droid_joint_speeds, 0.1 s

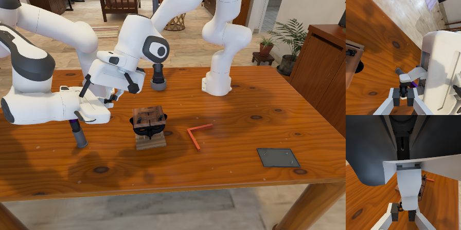R joints -67 62 78 121 6 72 -109, 515 -182 247, -54 77 -33, 82 57 0, 15. L joints 33 18 15 117 -20 13 -78, 508 -162 269, 37 -40 -84, 50 -68 54, 11. Camera 1118 3 669, -78 6 -63, 7 100 1

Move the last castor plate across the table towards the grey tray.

[0.00, 0.00, 0.00, 0.00, 0.00, 0.00, 0.00, 0.85, 0.00, 0.00, 0.00, 0.00, 0.00, 0.00, 0.00, 0.93]
